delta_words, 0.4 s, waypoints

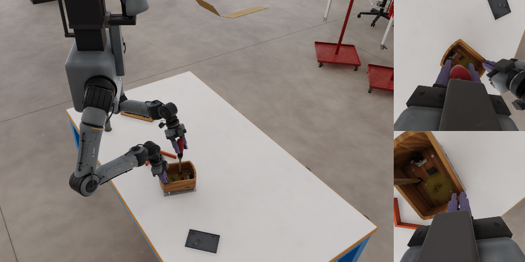R -127 1410 1297, 27 96 -3, -11 0 -99, 8. L -45 1286 1395, 31 89 -34, -75 1 -66, 39. Base. Camera 2277, 2 64 77, 100 -3 0

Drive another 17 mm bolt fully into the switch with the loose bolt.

R down 3 tipaway 0 open 1 L up 3 close 39
